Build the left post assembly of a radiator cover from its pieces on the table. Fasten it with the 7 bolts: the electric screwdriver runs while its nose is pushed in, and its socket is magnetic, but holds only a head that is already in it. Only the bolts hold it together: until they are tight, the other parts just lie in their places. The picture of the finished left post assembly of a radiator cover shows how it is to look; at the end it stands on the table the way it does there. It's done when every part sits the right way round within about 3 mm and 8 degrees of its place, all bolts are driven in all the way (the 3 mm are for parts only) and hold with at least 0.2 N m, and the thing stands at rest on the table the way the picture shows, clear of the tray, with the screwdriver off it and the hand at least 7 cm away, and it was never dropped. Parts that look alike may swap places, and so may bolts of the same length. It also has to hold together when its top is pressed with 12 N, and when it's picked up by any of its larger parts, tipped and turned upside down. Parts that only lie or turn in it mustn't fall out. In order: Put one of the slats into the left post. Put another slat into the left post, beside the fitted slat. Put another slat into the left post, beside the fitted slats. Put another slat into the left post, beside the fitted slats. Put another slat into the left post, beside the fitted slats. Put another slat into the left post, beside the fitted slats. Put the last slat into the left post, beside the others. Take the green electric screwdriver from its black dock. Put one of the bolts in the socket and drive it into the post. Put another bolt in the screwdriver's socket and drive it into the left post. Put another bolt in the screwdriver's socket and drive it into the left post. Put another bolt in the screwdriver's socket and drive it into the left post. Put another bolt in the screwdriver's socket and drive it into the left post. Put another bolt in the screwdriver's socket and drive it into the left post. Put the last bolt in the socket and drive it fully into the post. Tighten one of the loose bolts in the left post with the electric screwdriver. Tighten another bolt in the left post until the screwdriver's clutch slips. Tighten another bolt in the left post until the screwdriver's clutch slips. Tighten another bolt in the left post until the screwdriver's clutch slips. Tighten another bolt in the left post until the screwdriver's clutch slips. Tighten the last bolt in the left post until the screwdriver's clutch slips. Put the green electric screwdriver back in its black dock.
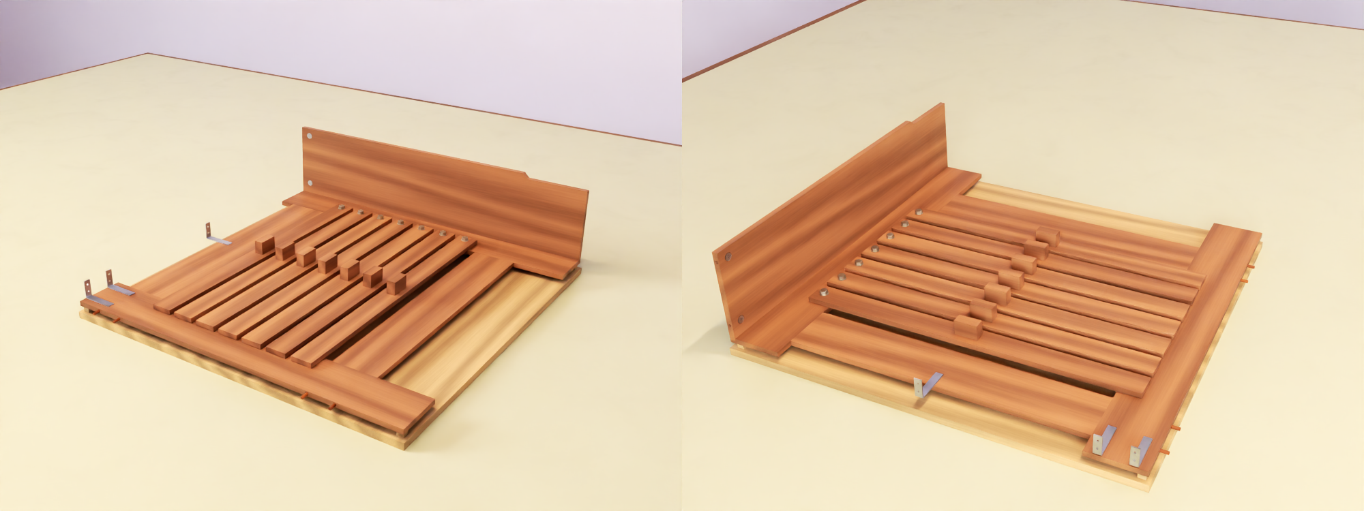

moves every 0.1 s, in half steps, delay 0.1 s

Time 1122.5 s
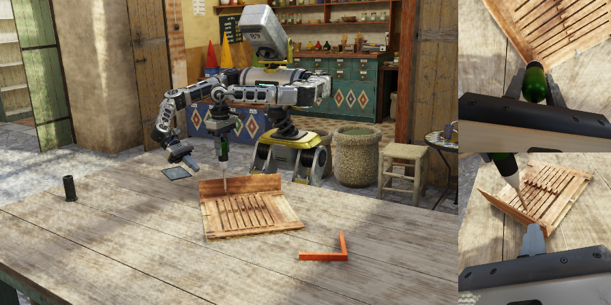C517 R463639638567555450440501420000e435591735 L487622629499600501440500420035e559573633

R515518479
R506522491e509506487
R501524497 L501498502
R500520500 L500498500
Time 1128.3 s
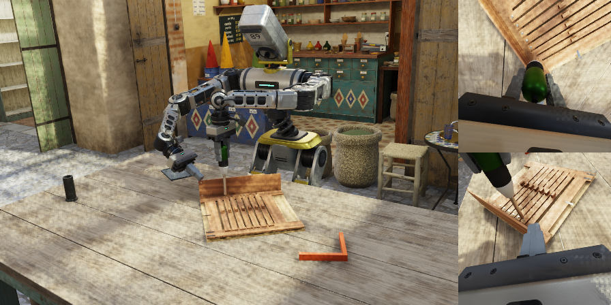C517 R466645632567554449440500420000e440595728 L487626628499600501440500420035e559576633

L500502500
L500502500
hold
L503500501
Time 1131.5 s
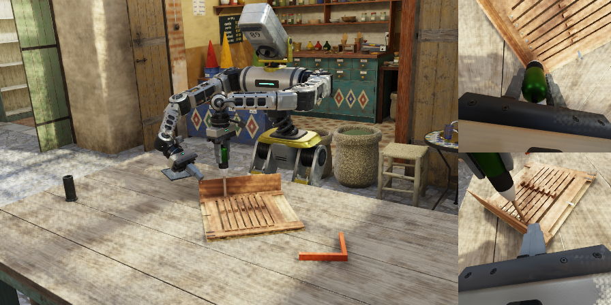C517 R466645632568553449440500420000e440594728 L487628629499600500440499420035e559576633

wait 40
L500498500
L500500500
L500502500
L497502499
L494502499
L494502499
L494500499
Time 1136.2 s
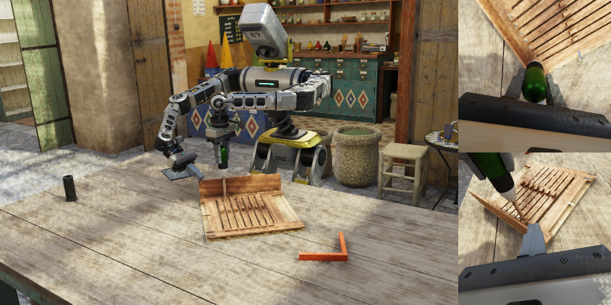C517 R466645632568554449440500420000e440594728 L486628629500600500440500420035e558576633

hold
hold
L502502499
L504502500
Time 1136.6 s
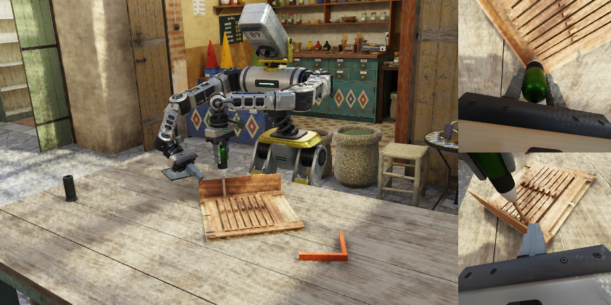C517 R466645632568554449440500420000e440594728 L486628629500600500440500420035e558576634

hold
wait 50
L499504498
L499506498
L497508499
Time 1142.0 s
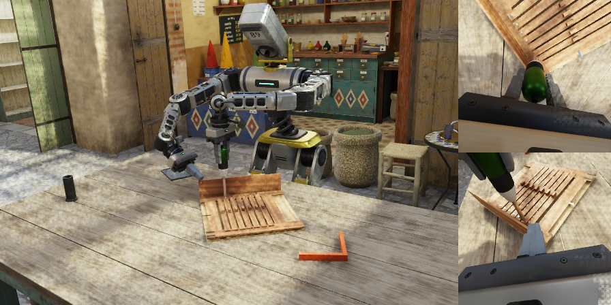C517 R466645632567554449440500420000e440594728 L486628629499600500440500420035e559576633

L500508500
L500510500
hold
L499510498
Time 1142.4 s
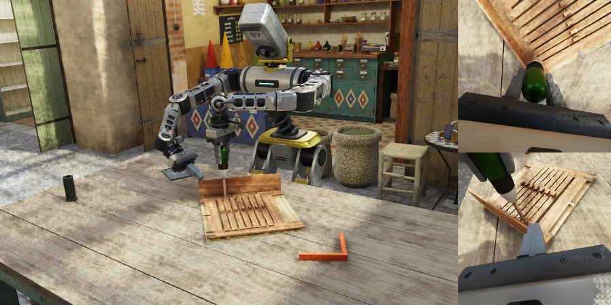C517 R466645632567554449440500420000e440594728 L486629629499600500440499420035e559577633

L499512498
hold
L500510500
hold
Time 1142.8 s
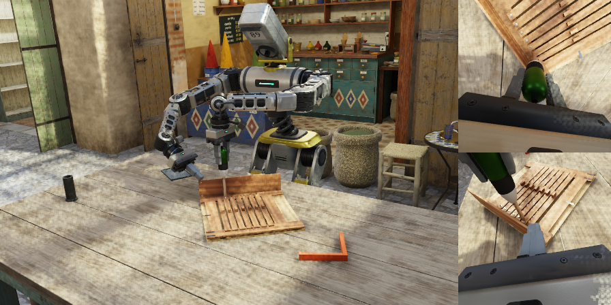C517 R466645632567554449440500420000e440594728 L486629629499600500440500420035e559577633

hold
hold
hold
hold
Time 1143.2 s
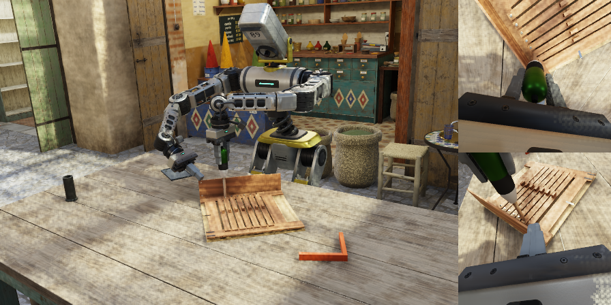C517 R466645632567554449440500420000e440594728 L486629629499600500440499420035e559577633

hold
hold
hold
hold
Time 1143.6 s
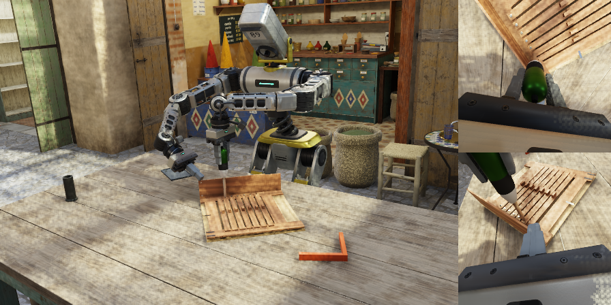C517 R466645632567554449440500420000e440594728 L486629629499600500440499420035e559577633

L500510500
hold
hold
L499506498
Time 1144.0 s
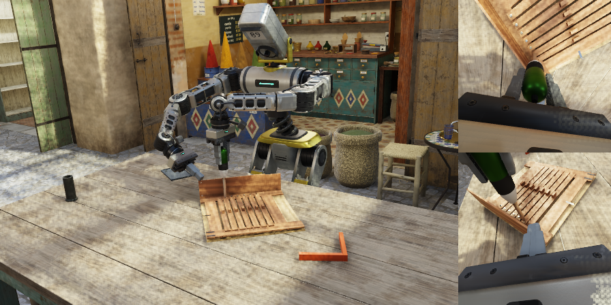C517 R466645632567554449440500420000e440594728 L486629629499600500440499420035e559577633

L499502498
L500500500
L500500500
hold
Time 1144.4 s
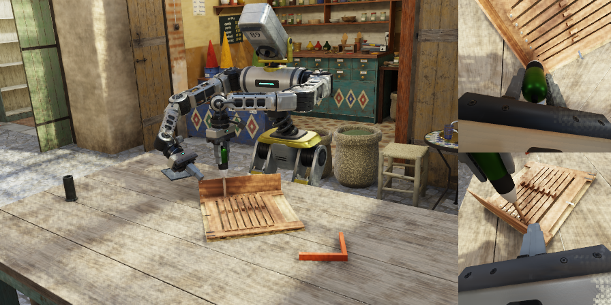C517 R466645632568554449440500420000e440594728 L486629629499600500440499420035e559577633

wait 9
L500500500
L500490500
L499478498
L499466498
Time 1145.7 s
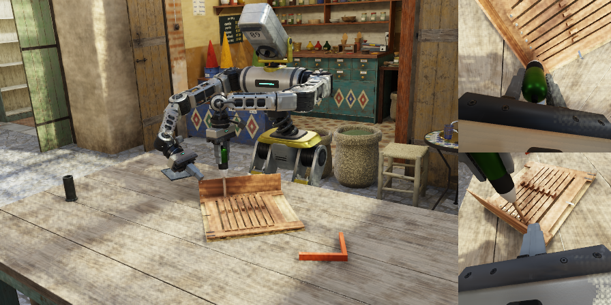C517 R466645632568553449440500420000e440594728 L486628629499600500440499420035e559577633

L498470501
L498482501
hold
hold
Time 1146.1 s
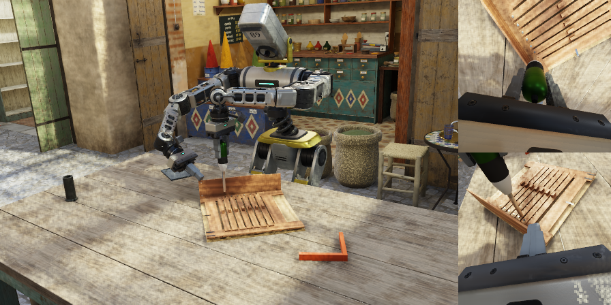C517 R466645632568554449440500420000e440594728 L486623629499600500440499420035e559574633

hold
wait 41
R501492502
R501470502
R490464518503504505500
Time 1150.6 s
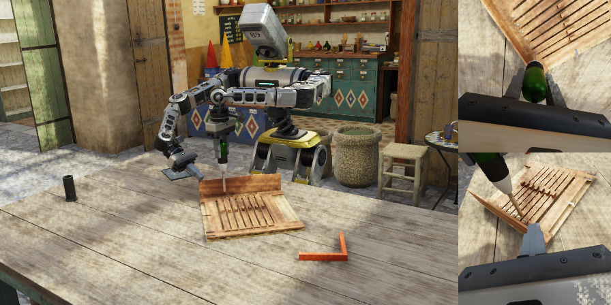C517 R466643632567554449440500420000e439592729 L486623629499600500440499420035e559574633

R475486550509510513500
R459508577515514519514
R452518588517516520507
R450522592520516520500
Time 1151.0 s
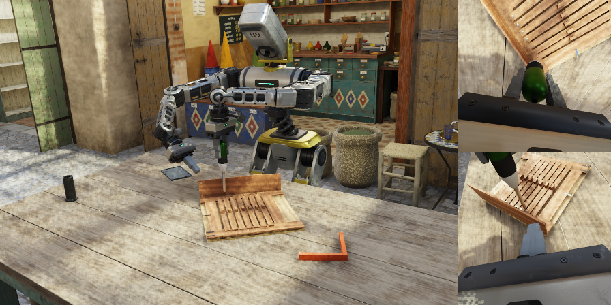C517 R461641642559563449435500424000e432585739 L486623629499600500440499420035e559574633

R448526593522516519500e479450566
R450526592522516519504
R453526590522516519500
R454524587521516518503
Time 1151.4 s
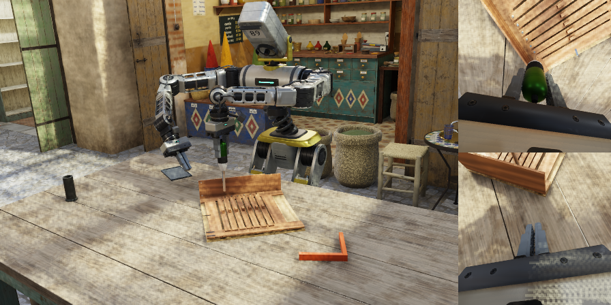C517 R450646662542578453425500433006e427575754 L486623629499600500440499420035e559573633

R453520585523516516500
R451520586525516517500e499492553
R449524590525514517500
R448526593524516515504e502510558
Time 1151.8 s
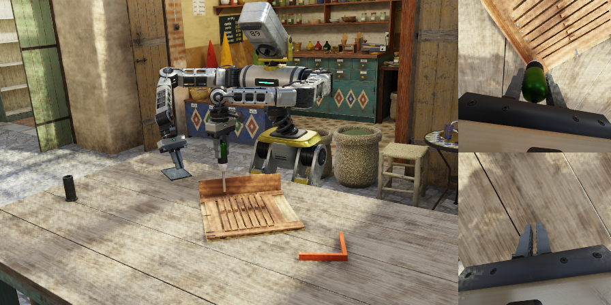C517 R440651681525589463417500444008e426570766 L486623629499600500440499420035e559574633

R453524593524516515500e504516557 Le500490500
R454524594526516514500
R451520594526516511500
R452520591526516511503e508514545
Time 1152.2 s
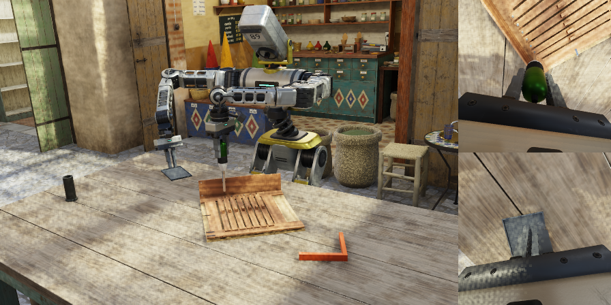C517 R429657702511597478411500454012e427572779 L486623629499600500440499420035e559574633

R455522586524514511500
R465518570520512509500
R475512550516508506500
R482510535512506504500
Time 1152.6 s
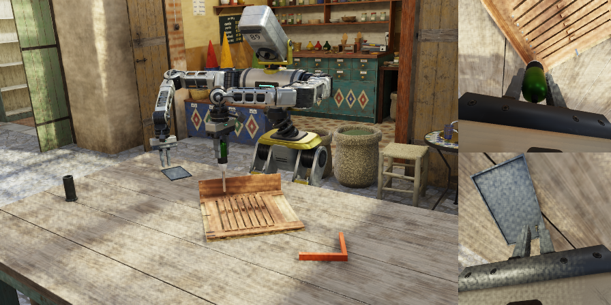C517 R419661720502600494407500464015e428575788 L486623629499600500440499420035e559574633

R489508526507504503500
R492506517504502502500
R497502507503502501500
hold
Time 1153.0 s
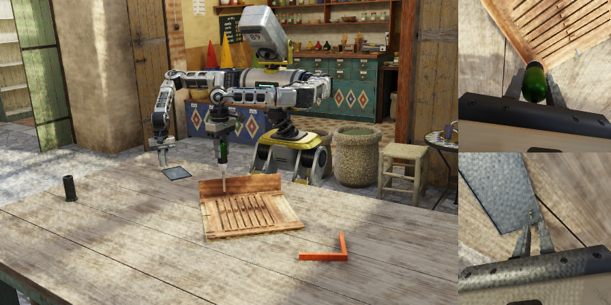C517 R416663727499600500406500467015e429575790 L486623629499600500440499420035e559574633

hold
hold
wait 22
R500502500500500500495
R504508495
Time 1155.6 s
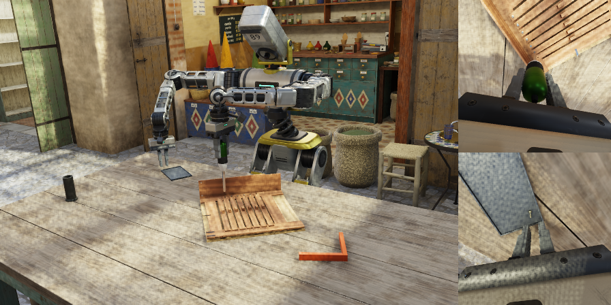C517 R416663727500600501405500468015e429575789 L486623629499600500440499420035e559574633

R510514489
R509516487e498510489
R505516490497498499500 Le500500500
R503514493e498512497
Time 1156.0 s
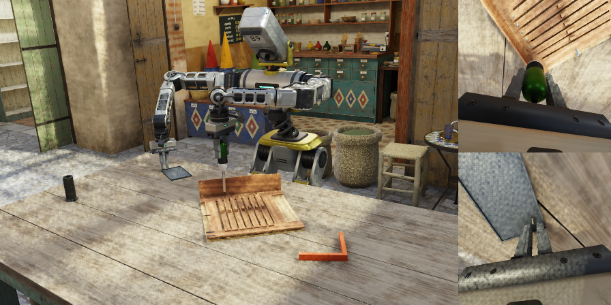C517 R418666725500600501405500467010e428576787 L486623629499600500440500420035e558575633

R501512497500500500503
hold
R499502498500500500495
hold
